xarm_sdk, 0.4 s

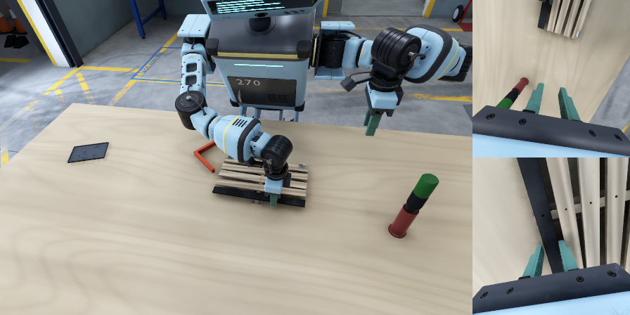R 514 110 28, -1 0 -100, -100 3 1, 30. L 431 342 283, 1 0 -100, -100 -3 -1, 30. Base. Camera 1065 166 767, -68 -21 -70, -23 97 -7
right.set_servo_cartesian([514.4, 109.6, 27.9, 179.7, -0.1, -91.5])
right.set_gripper_position(235)
left.set_servo_cartesian([431.0, 342.0, 282.5, -179.6, 0.1, -88.3])
left.set_gripper_position(233)
base.move(0.0, 0.0, 0.0)

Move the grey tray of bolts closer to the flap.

right.set_servo_cartesian([515.6, 106.8, 56.2, 179.7, -0.1, -91.5])
right.set_gripper_position(282)
left.set_servo_cartesian([431.1, 342.0, 282.5, -179.6, 0.0, -88.4])
